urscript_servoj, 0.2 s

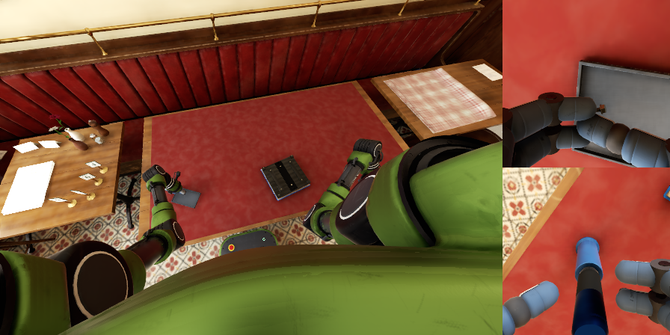R joints 51 5 100 -39 -98 -105, 293 -591 955, 1 1 -100, 71 71 1, 40, tips 0 -28 129, 12 29 131, -12 28 131. L joints 17 12 65 17 -96 43, 498 342 790, 12 23 -97, -46 -85 -25, 0, tips 0 2 127, 12 -2 129, -12 -3 130. Torso joints 752. Base. Camera 94 -15 1737, 43 -10 -90, -23 -97 0
servoj([0.8921, 0.0922, 1.7504, -0.6885, -1.7118, -1.8248]) # right
rq_move(175) # right
set_thumb([0.000, -0.028, 0.129]) # right
set_index([0.012, 0.029, 0.131]) # right
set_middle([-0.012, 0.028, 0.131]) # right
servoj([0.3013, 0.2143, 1.1357, 0.3005, -1.6685, 0.7590]) # left
rq_move(255) # left
set_thumb([0.000, 0.002, 0.127]) # left
set_index([0.012, -0.002, 0.129]) # left
set_middle([-0.012, -0.003, 0.130]) # left
set_torso([0.752])
set_base([0.000, 0.000, 0.0000])

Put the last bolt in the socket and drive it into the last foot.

servoj([0.8885, 0.0012, 1.7456, -0.6949, -1.6395, -1.7634]) # right
rq_move(159) # right
set_thumb([0.000, -0.033, 0.129]) # right
set_index([0.012, 0.032, 0.131]) # right
set_middle([-0.012, 0.032, 0.131]) # right
servoj([0.3009, 0.2153, 1.1337, 0.3004, -1.6676, 0.7591]) # left
set_thumb([0.000, -0.002, 0.124]) # left
set_index([0.012, 0.001, 0.127]) # left
set_middle([-0.012, 0.001, 0.127]) # left
set_base([0.000, 0.000, 0.0003])
